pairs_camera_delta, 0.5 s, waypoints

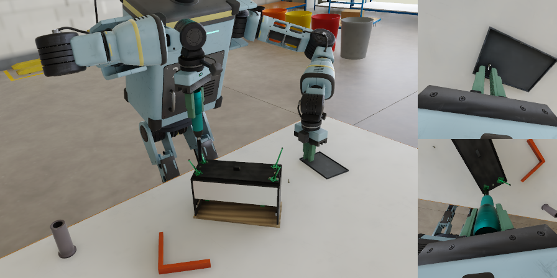R -37 -80 985, 6 88 48, -48 44 -76, 36. L 362 65 1284, 7 88 48, 56 36 -75, 12. Base. Camera 716, -7 -88 -48

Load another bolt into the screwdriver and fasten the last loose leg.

R: position x=-1 y=+4 z=+2 rotation rx=+0.3 ry=-0.2 rz=+0.5 grip=-36 | L: position x=+0 y=+6 z=+2 rotation rx=+0.0 ry=+0.2 rz=+0.1
